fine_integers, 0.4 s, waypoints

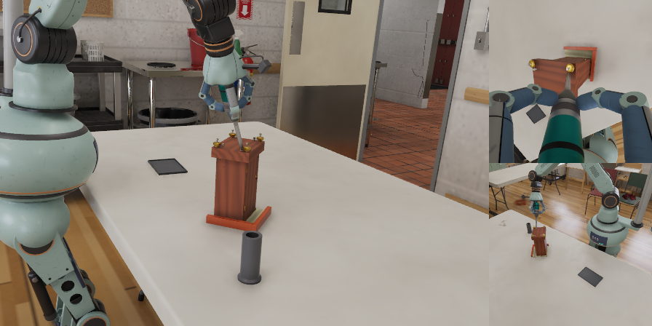R 317 -415 291, 36 21 -91, -91 -15 -39, 28, tips 0 -25 133, 14 8 130, -23 8 132. Base. Camera -193 -1315 494, 50 82 -29, 86 -51 6
31741,-41541,29088,-21076,17428,-2054,2833,0,-2545,13252,1425,786,13011,-2333,832,13177,0,0,0

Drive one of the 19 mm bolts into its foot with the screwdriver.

32048,-41250,31250,-21340,17812,-1844,1331,0,-1510,12695,717,695,12611,-677,-407,12022,-2,-4,0
